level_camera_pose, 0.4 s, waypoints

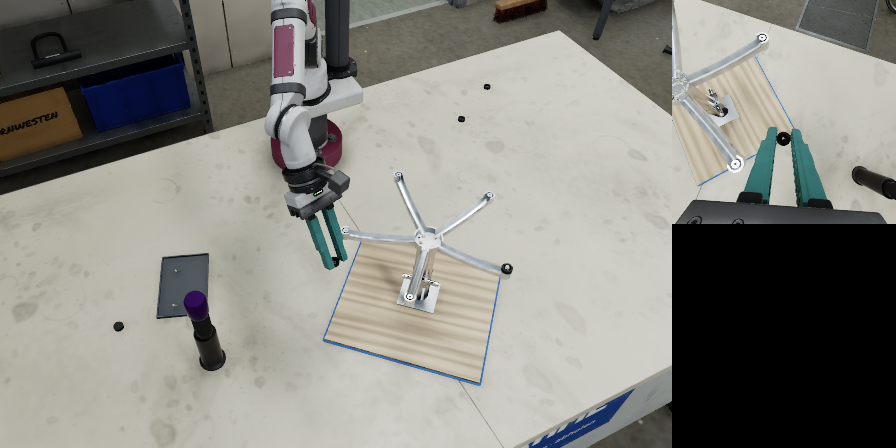R -3 815 639, 29 89 -36, -77 -1 -64, 17. Camera 1014, 0 75 66, 100 0 0
R499704410529589464423499436017

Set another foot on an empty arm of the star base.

R517696398536588469435499424000
